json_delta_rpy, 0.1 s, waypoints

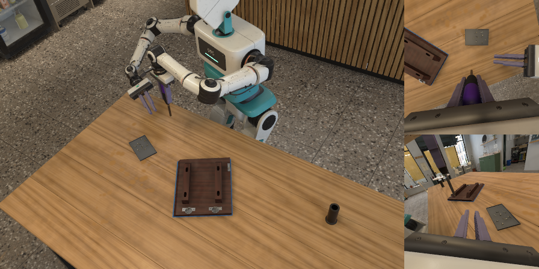R 442 -158 132, 13 92 -36, 89 -27 -37, 17. L 403 -33 276, 0 -1 -100, 5 -100 1, 31. Base. Camera 974 1223 1479, -34 -59 -74, -80 59 -10

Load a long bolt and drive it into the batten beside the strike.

{"right": {"position": {"x": 47.5, "y": 8.4, "z": -8.7}, "rotation": {"roll": -10.1, "pitch": 17.3, "yaw": -10.2}}, "left": {"position": {"x": 20.7, "y": 69.7, "z": -13.8}, "rotation": {"roll": 0.4, "pitch": -0.1, "yaw": 0.3}, "grip": 0.18}}
